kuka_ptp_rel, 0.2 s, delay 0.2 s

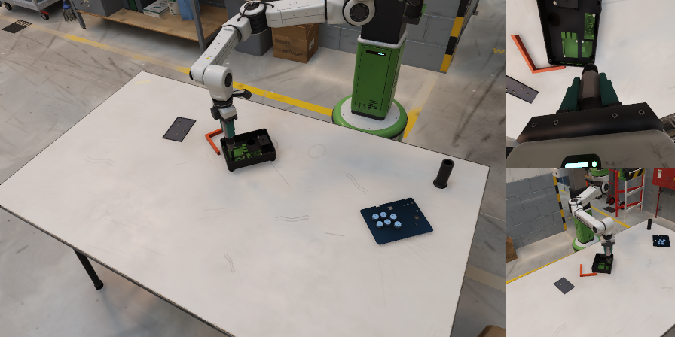R joints 74 85 -97 76 -93 82 -146, 795 -299 961, 1 0 -100, 51 86 0, 33. Torso joints 463. Base. Camera 1652 381 1897, -57 -39 -73, -49 87 -9

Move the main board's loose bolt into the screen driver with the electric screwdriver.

PTP_REL {A1 0.03, A2 0.06, A3 0.03, A4 0.08, A5 0.04, A6 0.05, A7 0.04}
GRIP(0.0)
